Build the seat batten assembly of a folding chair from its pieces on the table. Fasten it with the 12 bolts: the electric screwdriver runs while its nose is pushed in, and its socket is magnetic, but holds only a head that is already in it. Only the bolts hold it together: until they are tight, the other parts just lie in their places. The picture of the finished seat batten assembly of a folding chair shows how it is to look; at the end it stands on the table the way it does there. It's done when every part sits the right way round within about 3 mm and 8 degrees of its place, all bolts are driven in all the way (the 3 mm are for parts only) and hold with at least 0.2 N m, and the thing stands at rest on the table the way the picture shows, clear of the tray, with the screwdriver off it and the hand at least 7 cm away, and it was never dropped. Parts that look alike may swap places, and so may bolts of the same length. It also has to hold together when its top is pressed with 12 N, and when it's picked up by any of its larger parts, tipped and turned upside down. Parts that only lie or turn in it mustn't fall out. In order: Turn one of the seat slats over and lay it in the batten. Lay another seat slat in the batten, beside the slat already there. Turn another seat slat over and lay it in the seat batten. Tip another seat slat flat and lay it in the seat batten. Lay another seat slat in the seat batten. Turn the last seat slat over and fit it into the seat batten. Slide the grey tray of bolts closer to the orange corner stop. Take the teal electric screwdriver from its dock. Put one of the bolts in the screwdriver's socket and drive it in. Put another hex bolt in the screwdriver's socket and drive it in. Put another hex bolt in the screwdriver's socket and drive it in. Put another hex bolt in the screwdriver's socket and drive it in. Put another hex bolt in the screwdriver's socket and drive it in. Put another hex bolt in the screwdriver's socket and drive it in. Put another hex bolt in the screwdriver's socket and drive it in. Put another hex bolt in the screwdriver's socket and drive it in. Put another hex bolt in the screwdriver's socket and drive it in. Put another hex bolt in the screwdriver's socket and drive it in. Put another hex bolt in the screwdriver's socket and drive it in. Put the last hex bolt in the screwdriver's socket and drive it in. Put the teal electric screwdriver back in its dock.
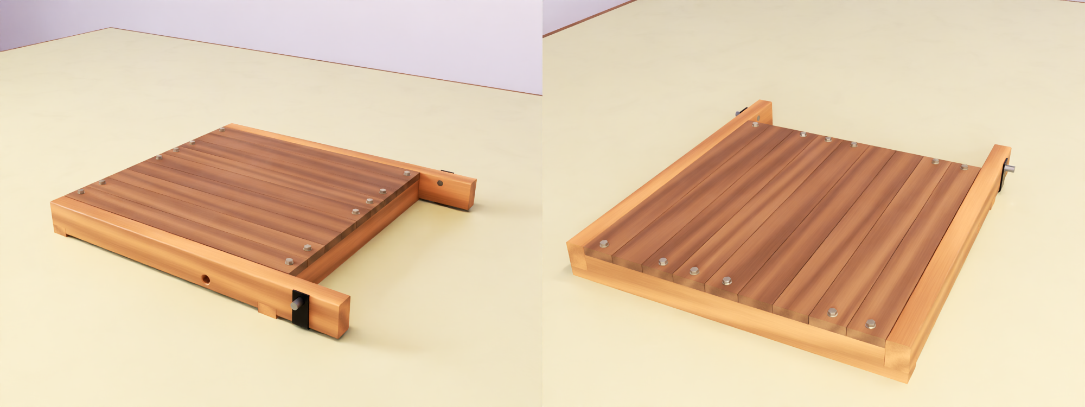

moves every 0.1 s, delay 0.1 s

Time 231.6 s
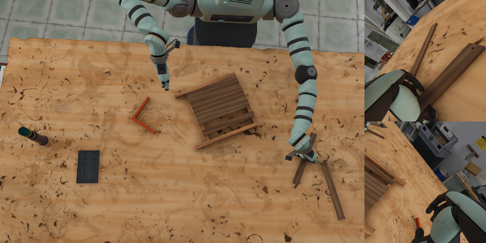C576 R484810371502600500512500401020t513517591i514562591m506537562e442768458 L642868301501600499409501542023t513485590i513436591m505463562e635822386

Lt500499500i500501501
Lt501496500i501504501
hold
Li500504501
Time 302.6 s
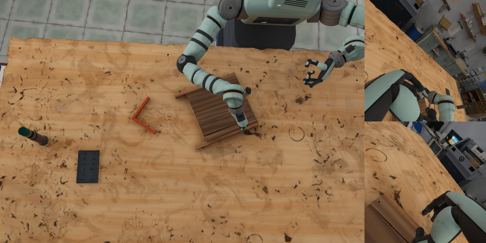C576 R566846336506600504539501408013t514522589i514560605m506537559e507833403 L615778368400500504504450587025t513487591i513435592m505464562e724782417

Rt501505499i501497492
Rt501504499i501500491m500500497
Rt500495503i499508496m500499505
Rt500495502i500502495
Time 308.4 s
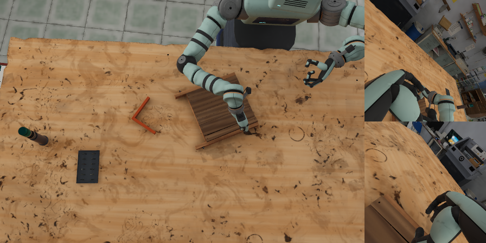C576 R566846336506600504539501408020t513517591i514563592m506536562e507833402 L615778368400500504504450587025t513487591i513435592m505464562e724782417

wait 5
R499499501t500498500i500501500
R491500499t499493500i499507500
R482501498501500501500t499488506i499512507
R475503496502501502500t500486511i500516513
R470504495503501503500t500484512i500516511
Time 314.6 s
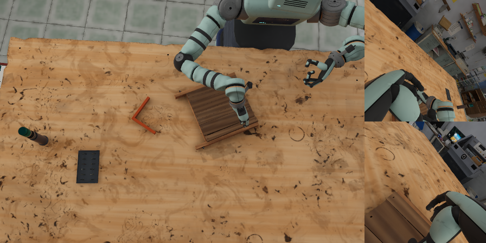C576 R567849347502600508538506408050t513498603i512583604m506536562e503831405 L615778368400500504504450587025t513487591i513435592m505464562e724782417

R504506527504500503500i501506499
R504506525504500503500t500497499
R504506519503501503500
R502506510
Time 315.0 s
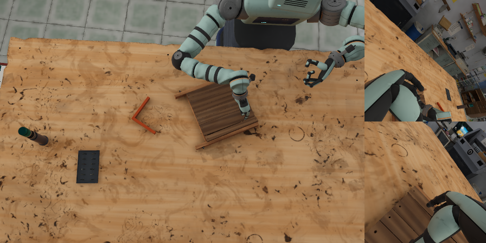C576 R569852357497599512536512408060t513490603i513589604m506536562e501830406 L615778369400500504504450587025t513487591i513435592m505464562e724782417

R501507503501500500500
R500507501
R500505500
R501502499
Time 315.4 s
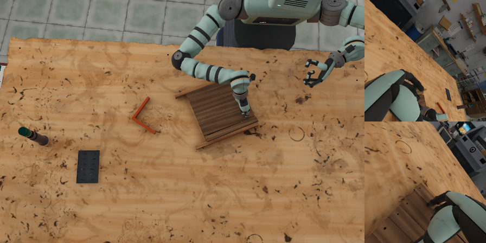C576 R569856357497599513536513408061t513489603i513589604m506536562e501832407 L615778368400500504504450587025t513487591i513435592m505464562e724782417

R501499499
R501498498
R501499498
R501499498
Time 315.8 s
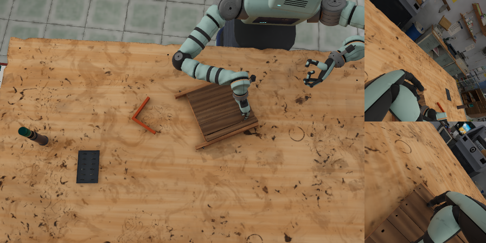C576 R570856356497599513536513408061t513489603i513589604m506536562e502832406 L615778368400500504504450587025t513487591i513435592m505464562e724782417

R501499498
R501499498
R501497499
R501495500
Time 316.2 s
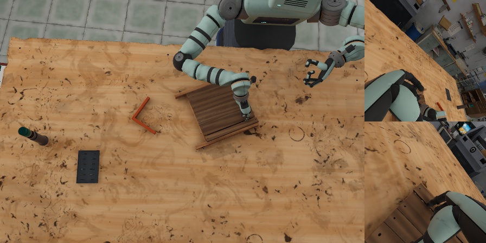C576 R570856355497599513536513408061t513489603i513589604m506536562e503832406 L615778368400500504504450587025t513487591i513435592m505464562e724782417

R499491498t500508501i500492501
R497488489498500498500t500512497i500485493
R495485479497499496500t500515491i500483488e506505497
R492484471495499495500t500513487i500488488
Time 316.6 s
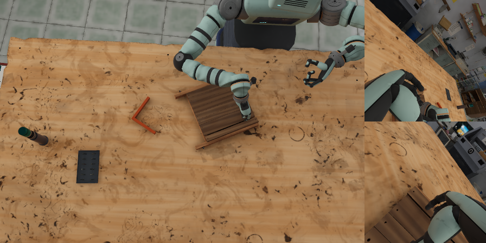C576 R569852350500599511537510408040t513502601i513573598m506536562e504832404 L615778369400500504504450587025t513487591i513435592m505464562e724782417

R491485469494499495500t500511490i500490494
R492487473495499496500t500510495i500497498
R494490481496499497500t500503498i501497499
R497494491t500503499i500499499
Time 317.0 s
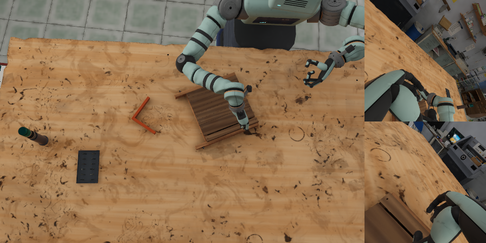C576 R566847337506600505539502408024t513514591i513565592m506536562e506832403 L615778368400500504504450587025t513487591i513435592m505464562e724782417

R499497498t500502499i500496499m500500499
Rt500507499i501492498m500500498
Rt501510498i502489497m500500497
Rt501509498i501491498m500500497
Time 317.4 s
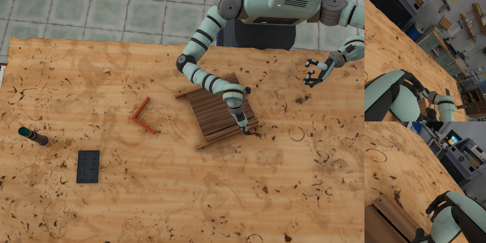C576 R566846336506600504539501408014t513520590i515557589m506536561e506832403 L615778368400500504504450587025t513487591i513435592m505464562e724782417

Rt500496501i499506502m500500502
hold
hold
hold
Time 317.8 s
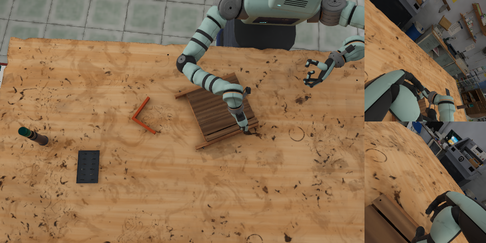C576 R566846336506600504539501408019t514517590i514562591m506536562e506832403 L615778368400500504504450587025t513487591i513435592m505464562e724782417

hold
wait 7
R498499503t500496500i500504500
R493501507501500501500t499490503i499510504
R488503511503501502500t499486509i499515510
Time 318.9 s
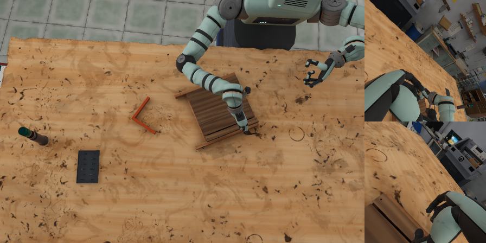C576 R564847338506600504539502408027t513512591i513567593m506536562e505832404 L615778368400500504504450587025t513487591i513435592m505464562e724782417

R483506515503501503500t500485512i500517512
R480507517503501504500t502484509i501513508
R479506517504501504500t502488504i501507503
R481506516504501504500t500494501i500504500
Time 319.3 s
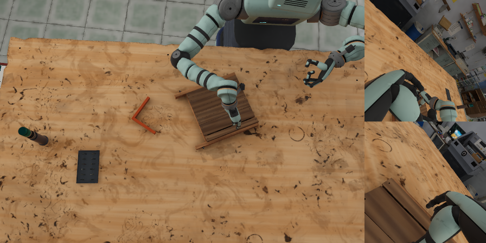C576 R556850345501600509537508408057t514492604i513587604m506536562e498831409 L615778368400500504504450587025t513487591i513435592m505464562e724782417

R484505514504500503500t499497499
R488506511503500502500
R493507506t499499500
R498507502e502509500
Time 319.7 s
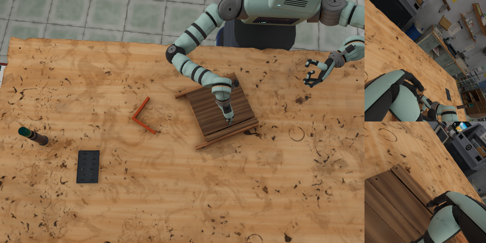C576 R550854349498599513536513408060t513490603i513589604m506536562e494831414 L615778368400500504504450587025t513487591i513435592m505464562e724782417

R500506501
R501505500
R501501499
R501499499
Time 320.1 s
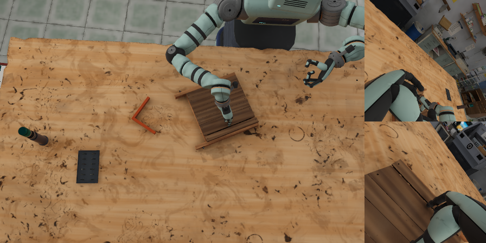C576 R550856349498599513536513408060t513490603i513589604m506536562e495833414 L615778368400500504504450587025t513487591i513435592m505464562e724782417

R502498498
R502498497
R501499498
R501497499
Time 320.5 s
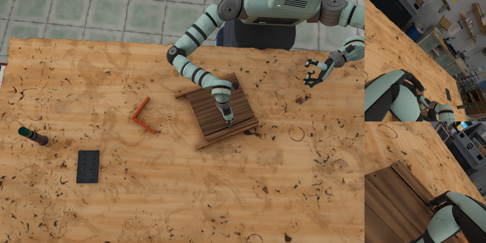C576 R551856347498599513536513408060t513490603i513589604m506536562e496834413 L615778368400500504504450587025t513487591i513435592m505464562e724782417

R501492499
R507487496499500499500t500508501i500496501
R520482487496499496500t500511498i500491500
R530481480494498494500t500514492i500489495
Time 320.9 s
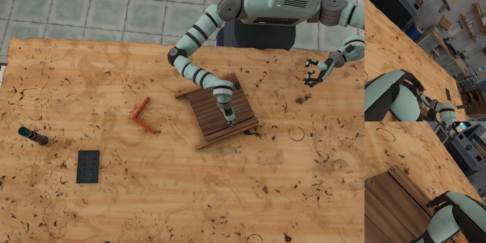C576 R555851344500599511537510408050t513497604i513584605m506536562e499832409 L615778369400500504504450587025t513487591i513435592m505464562e724782417

R530482479494499494500t500512487i500487488
R523486484495499495500t500510489i500489488
R512492493t500510493i500490492
R503496499498500499500t500501499i500500499
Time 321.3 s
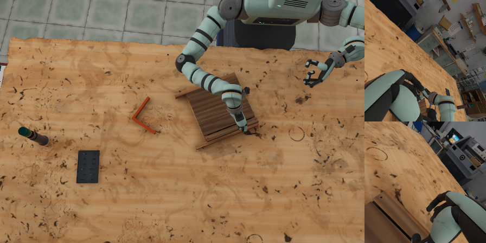C576 R565846336506600505539502408027t513512591i513567592m506536562e506832403 L615778368400500504504450587025t513487591i513435592m505464562e724782417

Rt500505499i501494498m500500498
Rt501510498i502490497m500500497
R500499501t501514496i502487495
Rt501511497i501491497m500500497
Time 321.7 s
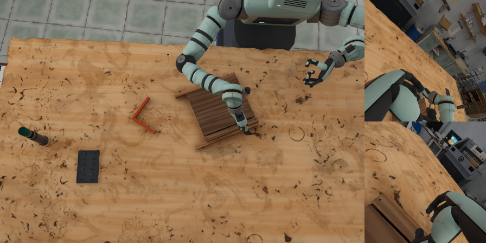C576 R565846336507600504539501408013t514521589i515557589m506536560e506832403 L615778368400500504504450587025t513487591i513435592m505464562e724782417

Rt500495501i499505502m500500503
hold
hold
hold
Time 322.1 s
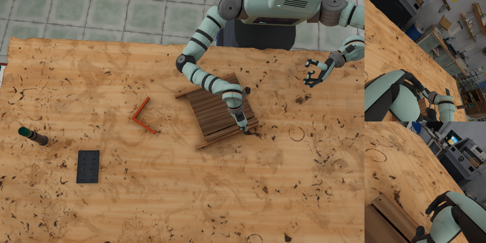C576 R565846336507600504539501408019t514517590i514562591m506536562e506832403 L615778368400500504504450587025t513487591i513435592m505464562e724782417

hold
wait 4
R497499504500500501500t499494500i499506500
R493501508501500502500t499489505i499511505
R488503511502501502500t499486510i499516512
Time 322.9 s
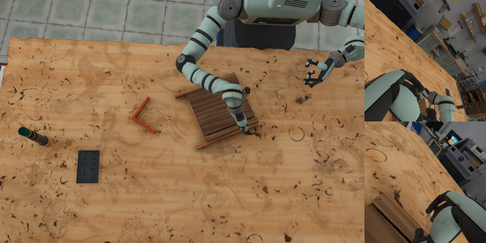C576 R564847337506600504539501408025t513513591i513566592m506536563e505832404 L615778368400500504504450587025t513487591i513435592m505464562e724782417

R485504514503501503500t500486512i500517512
R483505516504501503500t500484508i501512507e490501509
R483505517504501503500t501489503
R484506516504500503500t500494500i500503499
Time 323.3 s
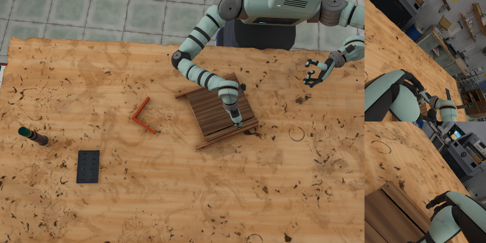C576 R557849344502600509537507408055t513494604i513586605m506536563e499832409 L615778368400500504504450587025t513487591i513435592m505464562e724782417

R483506515503500504500t500497499
R487506512503501503500i500502499
R493506507
R498507503
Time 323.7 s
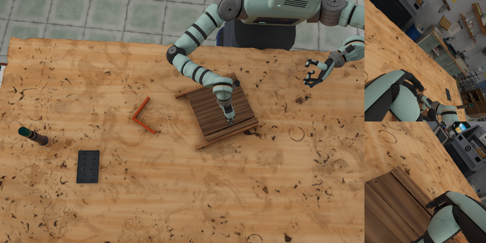C576 R551853349498599513536513408058t513490603i513585605m506536563e495831413 L615778368400500504504450587025t513487591i513435592m505464562e724782417

R500507501
R500506500
R501503500
R502500499
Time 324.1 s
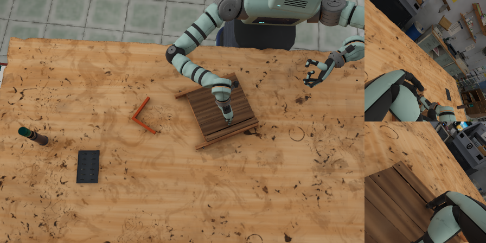C576 R551856349498599513536513408059t513489603i513585605m506536563e495833414 L615778368400500504504450587025t513487591i513435592m505464562e724782417

Ri500504498
R501499498i500505498
R501499497i500506498
R501499498i500507497
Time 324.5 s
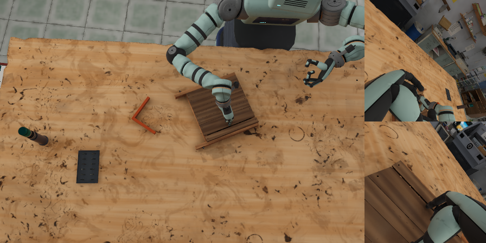C576 R551856348498599513536513408059t513489603i513586605m506536563e496833413 L615778368400500504504450587025t513487591i513435592m505464562e724782417

R501499499
R501496499
R502492500
R510486494498499499500t500509500i500494501
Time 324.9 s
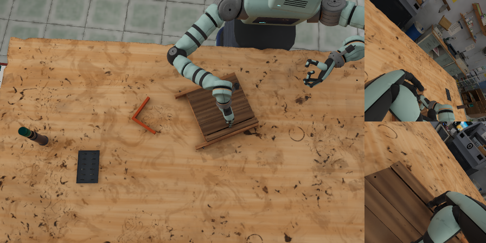C576 R552856347498599513536513408060t513489603i513589604m506536563e496833412 L615778368400500504504450587025t513487591i513435592m505464562e724782417

R522481484495499496500t500513496i500489496
R529480479494499494500t500516489i500488492
R528481480494498494500t500513488i500490488
R520486486495499495500t500512491i500491489e518506487
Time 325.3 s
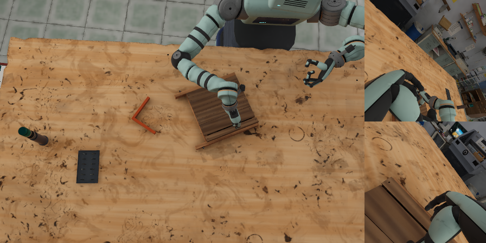C576 R562848340504600507538505408037t513505597i513574600m506536563e504832404 L615778368400500504504450587025t513487591i513435592m505464562e724782417

R509493495t500509496i501490494
Rt499502499i500498499m500500499
R499498501t500507499i501493498m500500498
Rt501512497i502489496m500500497
